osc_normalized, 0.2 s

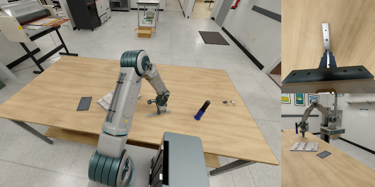R -118 -452 28, 0 0 -100, 39 -92 0, 7. Base. Head -80 47. Camera -63 71 785, 12 -67 -73, -98 -17 0

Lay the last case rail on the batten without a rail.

[0.045, 0.002, 0.102, 0.000, 0.000, -0.014, 0.99, 0.000, 0.000, 0.000, 0.000, 0.000]
